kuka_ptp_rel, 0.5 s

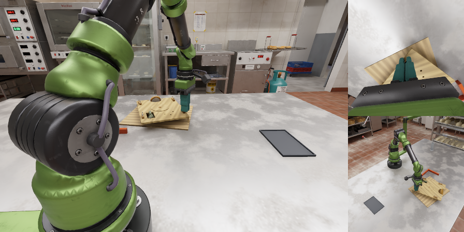R joints 30 39 11 88 -26 62 -95, 443 -186 59, 0 -1 -100, -88 48 -1, 6. Camera -174 -122 314, 90 -2 -43, -3 -100 -1

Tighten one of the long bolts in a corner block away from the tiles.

PTP_REL {A1 -6.52, A2 -0.67, A3 -9.02, A4 0.52, A5 7.17, A6 -0.15, A7 36.09}
GRIP(6.3)
